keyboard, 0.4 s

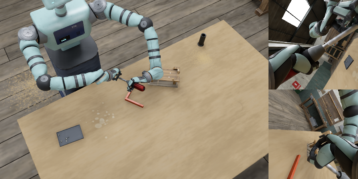R -97 1340 897, 32 95 4, 55 -21 81, 0, tips 16 34 90, 16 44 91, 6 38 53. L -31 1292 779, -57 56 -60, 60 79 16, 0, tips 13 -34 102, 18 -39 103, 4 -33 100. Base. Camera 1492, 0 86 52, 100 0 0

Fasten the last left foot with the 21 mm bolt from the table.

R> d3 r2 s2
